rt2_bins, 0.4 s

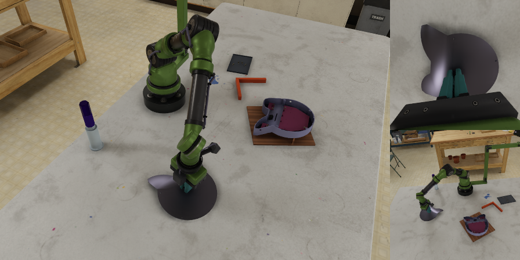R 284 -354 30, -11 9 -99, 95 -27 -13, 7. Camera 542 -841 811, -31 64 -70, 90 44 1

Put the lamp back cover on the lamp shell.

0 130 132 155 127 127 130 243
